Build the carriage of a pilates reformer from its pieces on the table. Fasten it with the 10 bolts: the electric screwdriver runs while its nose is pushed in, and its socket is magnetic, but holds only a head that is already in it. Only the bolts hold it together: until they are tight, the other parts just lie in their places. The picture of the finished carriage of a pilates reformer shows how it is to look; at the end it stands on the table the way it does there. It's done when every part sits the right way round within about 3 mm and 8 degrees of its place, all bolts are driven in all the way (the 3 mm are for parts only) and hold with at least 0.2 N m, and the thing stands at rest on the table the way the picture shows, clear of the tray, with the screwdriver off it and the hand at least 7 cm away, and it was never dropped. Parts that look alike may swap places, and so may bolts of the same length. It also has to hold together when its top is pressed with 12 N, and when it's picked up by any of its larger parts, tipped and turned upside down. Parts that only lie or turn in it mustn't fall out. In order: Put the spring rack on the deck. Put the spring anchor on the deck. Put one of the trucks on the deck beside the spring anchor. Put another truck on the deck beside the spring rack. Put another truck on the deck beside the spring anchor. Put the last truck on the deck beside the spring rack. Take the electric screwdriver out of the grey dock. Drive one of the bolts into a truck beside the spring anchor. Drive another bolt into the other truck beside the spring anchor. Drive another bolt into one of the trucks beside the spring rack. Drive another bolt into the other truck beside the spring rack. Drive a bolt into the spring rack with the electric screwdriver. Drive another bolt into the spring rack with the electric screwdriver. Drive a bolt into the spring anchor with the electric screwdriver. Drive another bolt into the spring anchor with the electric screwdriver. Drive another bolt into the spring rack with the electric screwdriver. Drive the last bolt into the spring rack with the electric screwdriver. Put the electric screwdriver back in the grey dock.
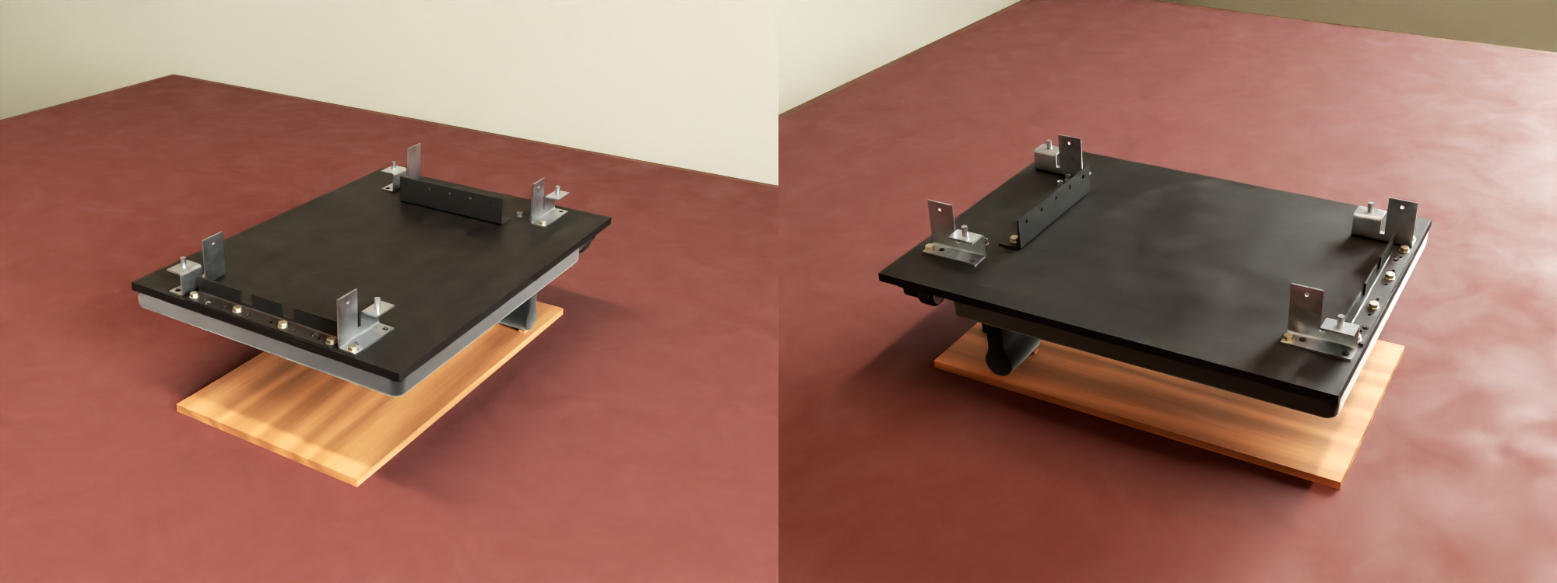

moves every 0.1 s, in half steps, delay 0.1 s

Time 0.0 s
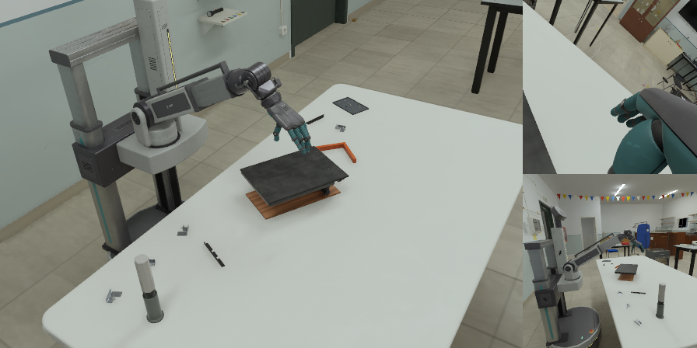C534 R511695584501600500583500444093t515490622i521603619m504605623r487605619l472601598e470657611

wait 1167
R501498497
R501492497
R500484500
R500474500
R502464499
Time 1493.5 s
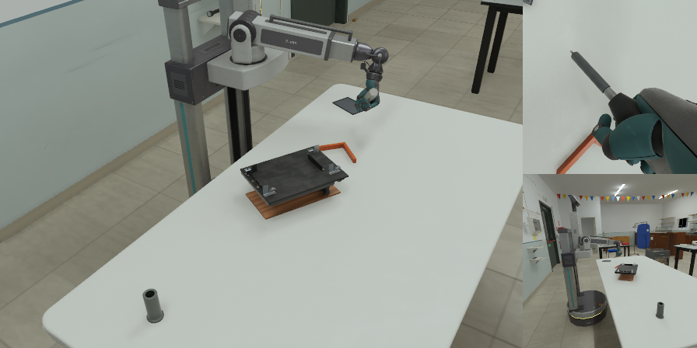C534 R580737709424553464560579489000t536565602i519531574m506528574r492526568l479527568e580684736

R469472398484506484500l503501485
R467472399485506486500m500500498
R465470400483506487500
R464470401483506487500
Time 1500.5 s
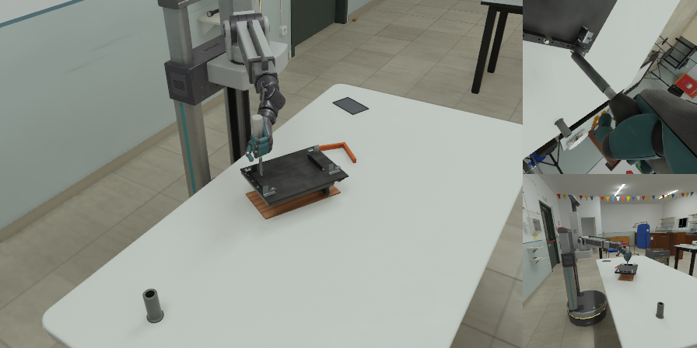C534 R473707587421519442560540431000t537565601i519531574m505529574r492526568l480527568e492679658

Rl503501485
hold
hold
hold
hold
Rt498504498
Rm500501498
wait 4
Rm500500499
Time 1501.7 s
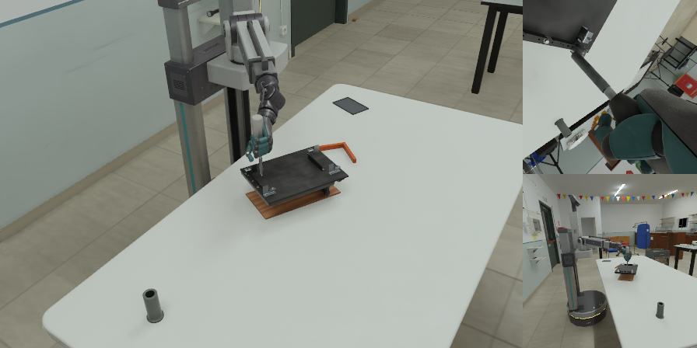C534 R473707587421519442560540431000t537565601i519531574m505529574r492526568l480527568e492679658

Rt497504498
Rl502501485
hold
Ri500499494m500499498
hold
Rl503501485
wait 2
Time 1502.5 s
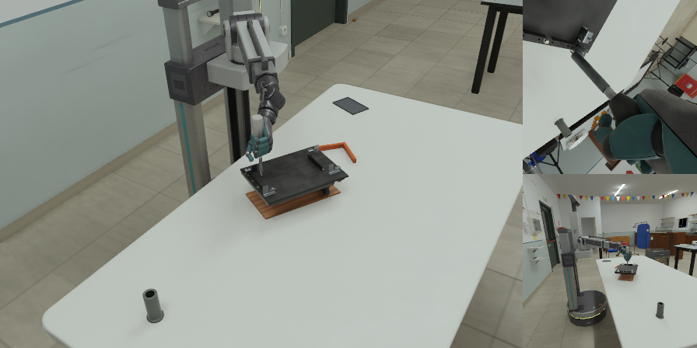C534 R473707587421519442560540431000t536565602i519532573m505529574r492526568l479527568e492679658

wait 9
Ri501499495
Rl504501485
Rm500500499
hold
Rl503501485
hold
hold
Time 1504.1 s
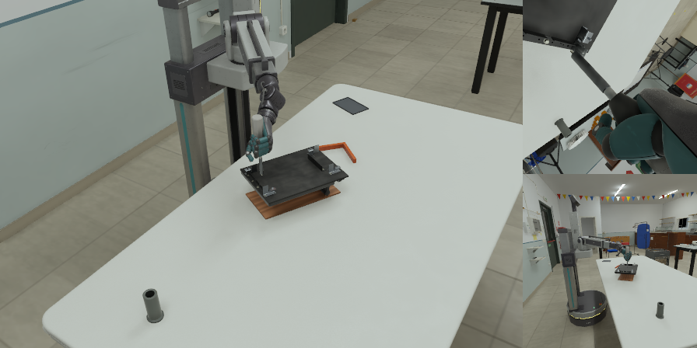C534 R473707587421519442560540431000t536565602i519532574m505529574r492526568l480527568e492679658

hold
hold
Rt498504498
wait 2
Rm501500499
hold
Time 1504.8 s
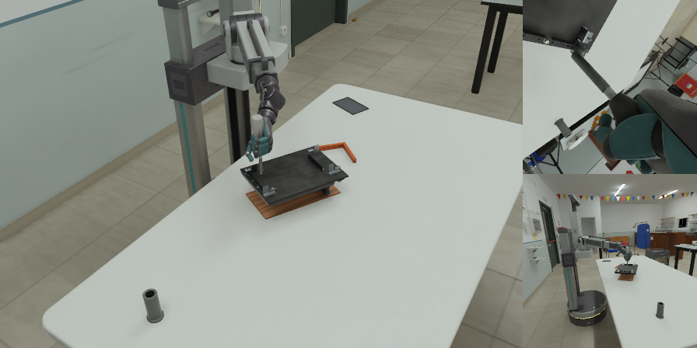C534 R473707587421519442560540431000t536565602i519532574m506529574r492526568l480527568e492679658

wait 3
Rm500500498
Rr500502488
R503500494m499500498
R502500483l502501486
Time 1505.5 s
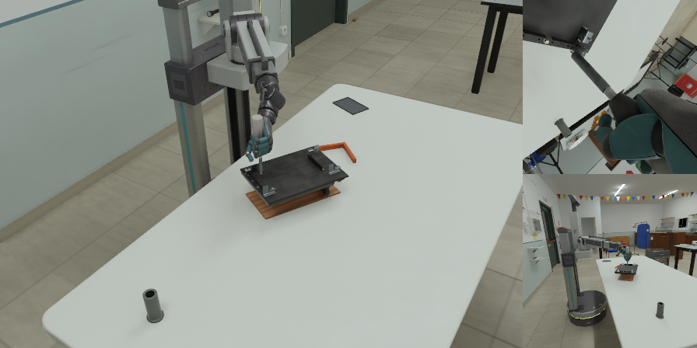C534 R473707587421519442560540431000t536565602i519532574m506529574r492526568l480527568e492679658

R500506468
R498514457500500500500
R499524462
R502534480l503501485
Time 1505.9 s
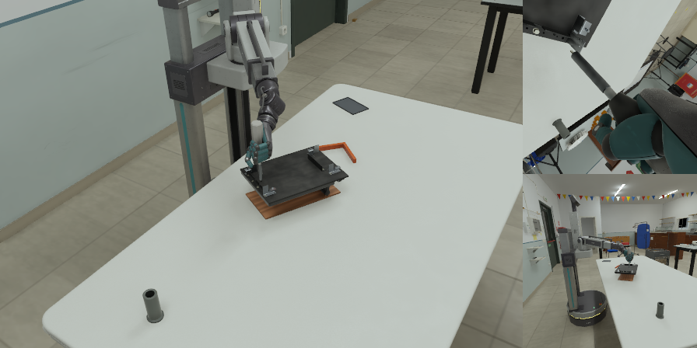C534 R473709580421519442560540431000t536565602i519532574m505529574r492526568l479527568e493681652

R502536496
R503528501502498499500t499505497
R503518501
hold
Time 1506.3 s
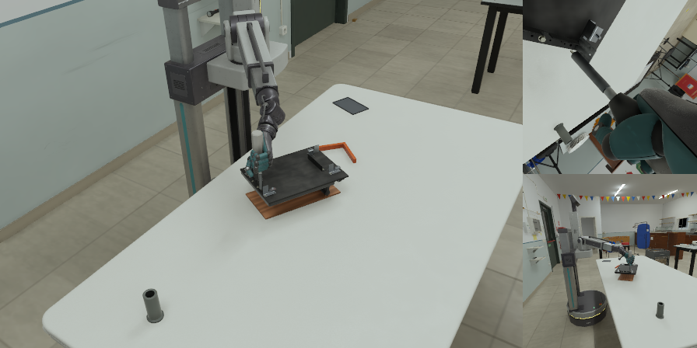C534 R473716578421519442560541431000t536565602i519532574m505529574r492526568l479527568e492687650

hold
Rt498504498
hold
Rm501500499l503501485
hold
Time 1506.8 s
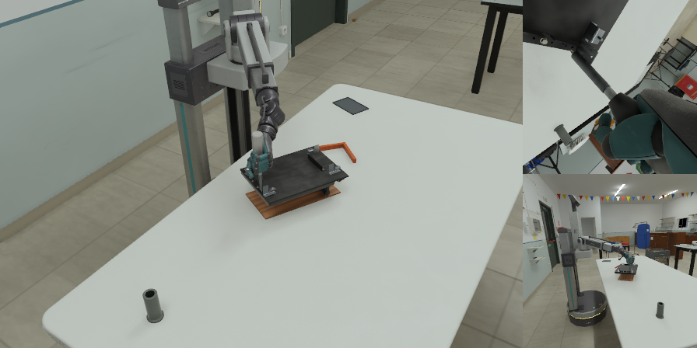C534 R473717578421519442560541431000t537566602i519532574m505529574r492526568l479527568e492688650

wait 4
Rm500500499
hold
Ri500498494m499500499
Rt497504498
hold
hold
hold
Rm500500498
hold
hold
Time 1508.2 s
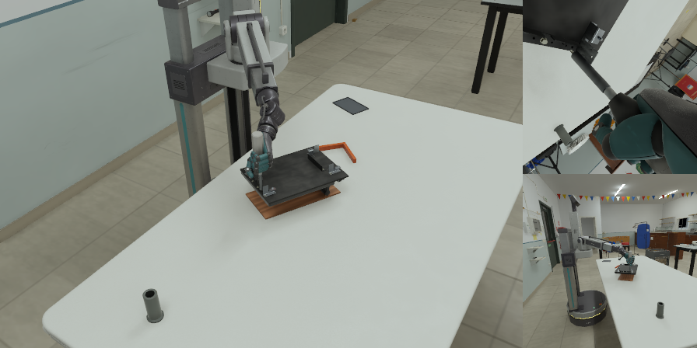C534 R473717578421519442560541431000t536565602i519531573m505529574r492526568l480527568e492688650

Ri501499494
Rr499501488
hold
Rt498503498
Rm501499498
Rr500501488
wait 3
Rm500500499
hold
hold
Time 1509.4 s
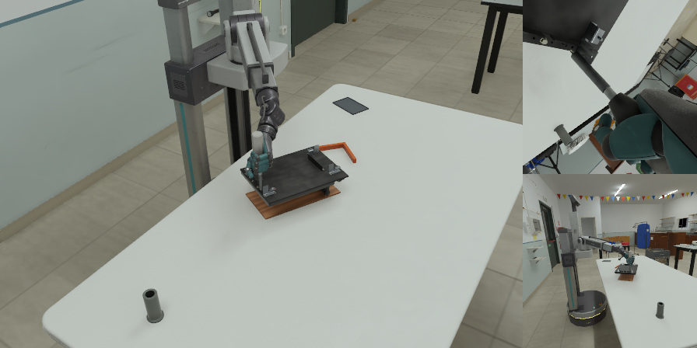C534 R473717578421519442560541431000t536565601i519531573m506529574r491526568l479527568e492688650

hold
hold
Rt498504498r501501488
hold
Ri501499495
Rm499500498
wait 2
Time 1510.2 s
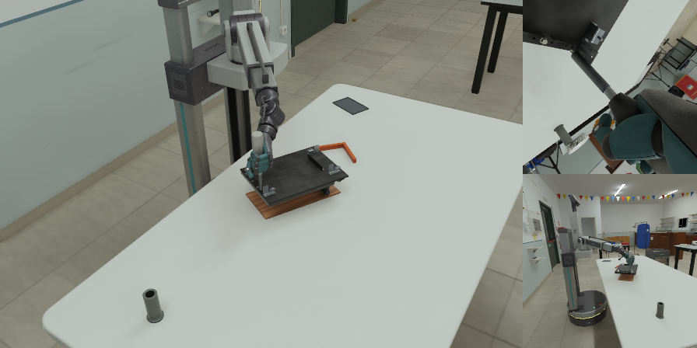C534 R473717578421519442560541431000t536565602i519531574m506529574r492526568l480527568e492688650

hold
Rr500501488
hold
Rl504501484
Rm501501499
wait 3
Rl503501484
Rm500500498
hold
Ri500499494
hold
R504500500m500499498
R506502499l502500485
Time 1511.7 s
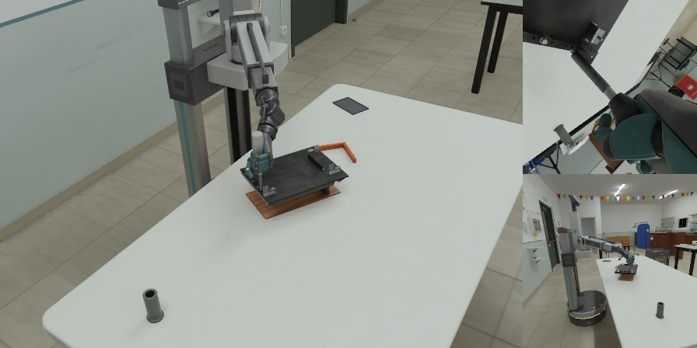C534 R473717578421519442560541431000t536565602i519531573m506529574r492526568l480527568e492688650

R506504499
R506502499
Rr499501488l503501485
hold
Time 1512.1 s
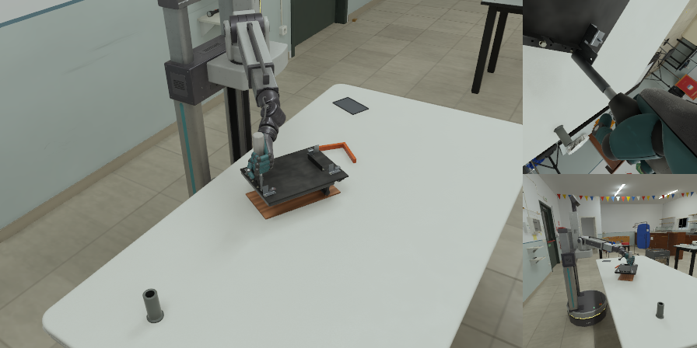C534 R474717578421519442560541431000t536565602i519531573m506529574r492526568l479527568e493689649

hold
hold
hold
Ri501499495m499500499r500502488
Rt498505498
hold
hold
Rl504501484
Rm501500499
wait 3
R502502499
R502506499r500501488l503501484
R503506501m500500498
